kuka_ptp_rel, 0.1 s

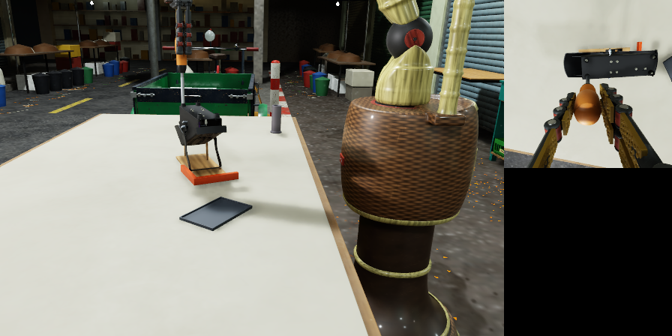R joints 4 25 16 69 6 70 -30, 712 -15 348, 0 10 -100, -41 91 9, 38. Torso joints 215. Base. Camera 454 1289 400, 3 -95 -31, -100 -3 1

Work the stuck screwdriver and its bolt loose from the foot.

PTP_REL {A1 0.00, A2 -0.05, A3 0.01, A4 0.04, A5 0.00, A6 -0.02, A7 0.00}
GRIP(19.4)
